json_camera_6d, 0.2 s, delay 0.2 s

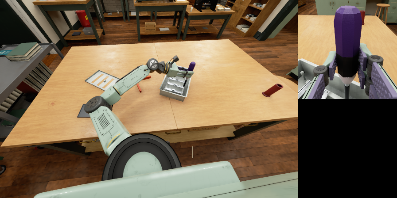R 253 -171 633, 97 8 25, 8 80 -59, 30. Base. Head -8 54. Camera 1327, 0 -59 -81
{"arm": {"position": [0.253, -0.171, 0.633], "rotation": [0.246, -0.591, -0.768, 0.084, 0.803, -0.590], "gripper": 0.030}, "base": [0.000, 0.000, 0.000], "head": [-0.138, 0.942]}

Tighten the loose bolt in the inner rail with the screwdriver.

{"arm": {"position": [0.204, -0.199, 0.629], "rotation": [0.249, -0.606, -0.756, 0.163, 0.795, -0.584], "gripper": 0.000}, "base": [0.000, 0.000, 0.000], "head": [-0.138, 0.941]}
